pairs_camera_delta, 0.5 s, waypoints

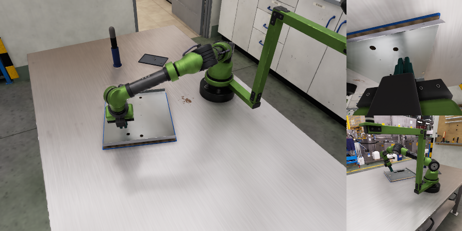R -198 34 1010, -6 43 90, -99 10 -12, 6. Camera 752, 0 -74 -67

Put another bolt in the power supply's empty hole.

position x=+0 y=+3 z=+13 rotation rx=-1.6 ry=+0.0 rz=+0.0 grip=+4
